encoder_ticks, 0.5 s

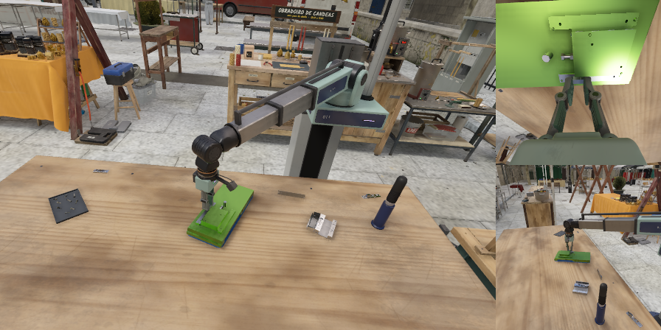R joints 44 82 173 173 0 -81 -114, 620 -559 56, 0 0 -100, 94 -35 0, 17. Torso joints 670. Base. Camera 1267 -446 686, -82 2 -57, -3 100 8
2554,2977,173,173,2046,1124,753,17,670,0,0,2048

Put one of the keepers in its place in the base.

2552,2975,175,175,2045,1123,754,0,670,0,0,2048
